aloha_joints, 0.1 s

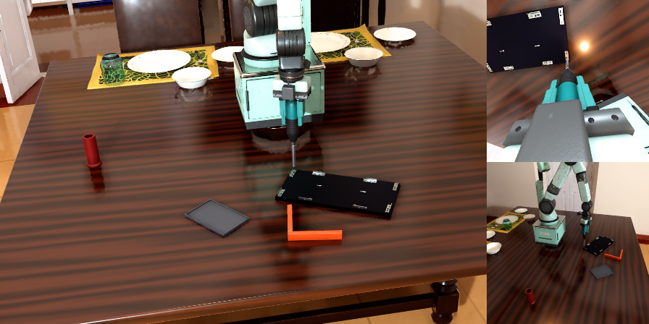R joints -10 24 -8 140 12 16 17, 308 -17 174, 0 0 -100, -44 -90 0, 35. Camera 1885 -324 947, -87 9 -49, 14 99 -6
[-0.173, 0.424, -0.145, 2.442, 0.206, 0.286, 0.294, 0.37]

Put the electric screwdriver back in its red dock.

[-0.169, 0.375, -0.170, 2.439, 0.182, 0.338, 0.289, 0.27]
